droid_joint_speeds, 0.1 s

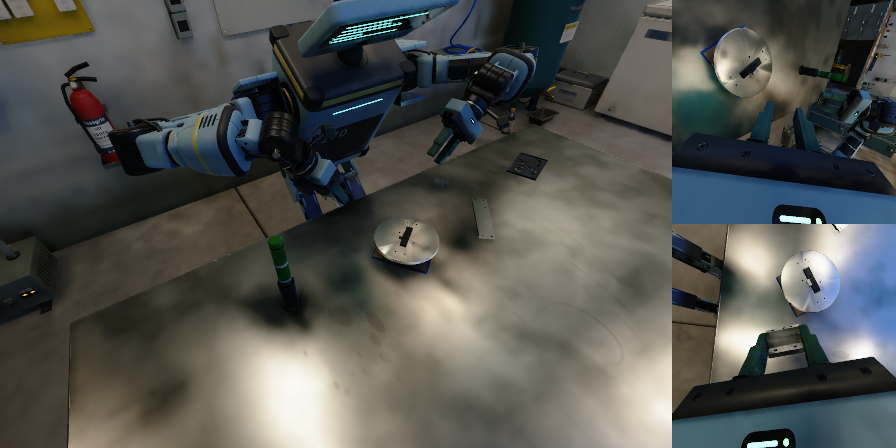R joints 146 72 -101 127 119 -70 -59, 406 -223 209, 4 50 -87, 93 31 22, 43. L joints 129 48 -84 119 -66 49 63, 455 42 249, 6 -76 -64, -10 -64 76, 28. Torso joints 333. Base. Camera 934 -509 674, -65 35 -68, 52 86 -5

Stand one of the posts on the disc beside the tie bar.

[0.30, -0.53, -0.30, -0.13, 0.29, 0.68, 0.32, 0.70, 0.08, -0.08, -0.13, -0.01, -0.03, -0.11, 0.05, 0.74, -0.013, 0.000, 0.000, 0.00]
